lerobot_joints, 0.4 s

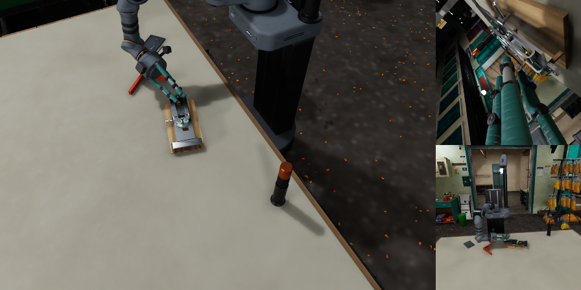R joints 15 -2 80 94 31 96 -114, 478 156 82, -24 94 -22, 7 -21 -98, 28. Torso joints 740. Base. Camera 745 1045 1025, -25 -53 -81, -89 45 -2
{"j1.pos": 15.2, "j2.pos": -1.6, "j3.pos": 79.8, "j4.pos": 94.0, "j5.pos": 31.3, "j6.pos": 96.4, "j7.pos": -114.4, "grip.pos": 22, "t1.pos": 740.3, "forward.pos": 0.0, "left.pos": 0.0, "turn_left.pos": 0.0}

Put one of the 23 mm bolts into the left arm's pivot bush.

{"j1.pos": 16.8, "j2.pos": -0.8, "j3.pos": 72.4, "j4.pos": 100.5, "j5.pos": 30.0, "j6.pos": 93.2, "j7.pos": -112.6, "grip.pos": 22, "t1.pos": 740.3, "forward.pos": 0.0, "left.pos": 0.0, "turn_left.pos": 0.0}
